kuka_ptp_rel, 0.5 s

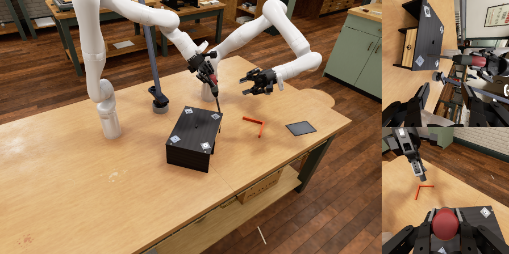R joints 25 9 -45 104 44 39 121, 363 100 361, 52 41 -75, 60 -80 -2, 36. L joints -35 44 -32 81 -29 102 38, 425 250 318, -48 -78 -41, -20 -36 91, 61. Camera 1112 -519 932, -62 42 -66, 54 84 2

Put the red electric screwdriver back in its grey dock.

R: PTP_REL {A1 3.43, A2 -0.09, A3 -0.78, A4 2.19, A5 5.26, A6 -3.73, A7 -2.65}
R: GRIP(25.9)
L: PTP_REL {A1 7.37, A2 -6.43, A3 6.76, A4 -1.18, A5 -1.02, A6 3.38, A7 -27.55}
